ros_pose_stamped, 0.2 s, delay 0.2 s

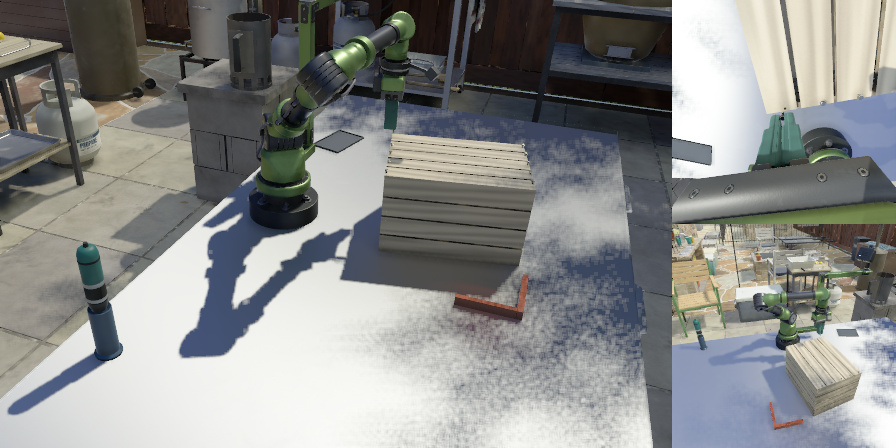R 221 128 225, 0 1 -100, 19 -98 -1, 5. Camera 542 -1176 745, -28 81 -51, 94 34 3
pose: {position: {x: 0.2211, y: 0.1277, z: 0.2249}, orientation: {x: -0.995, y: -0.095, z: 0.000, w: 0.007}}
gripper: {position: 0.0046}

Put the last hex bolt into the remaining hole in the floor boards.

pose: {position: {x: 0.2220, y: 0.1247, z: 0.2197}, orientation: {x: -0.995, y: -0.095, z: 0.000, w: 0.007}}
gripper: {position: 0.0001}
